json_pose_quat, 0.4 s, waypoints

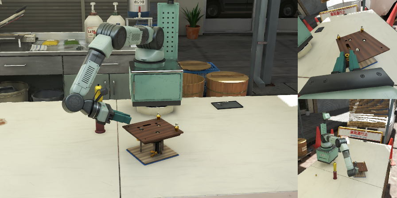R 463 -164 140, -16 91 -38, 98 17 0, 16. Camera 1838 -210 707, -94 9 -33, 9 100 1
{"arm": {"position": [0.463, -0.164, 0.140], "rotation": [0.426, -0.534, -0.637, -0.358], "gripper": 0.016}}

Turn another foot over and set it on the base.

{"arm": {"position": [0.464, -0.164, 0.134], "gripper": 0.000}}
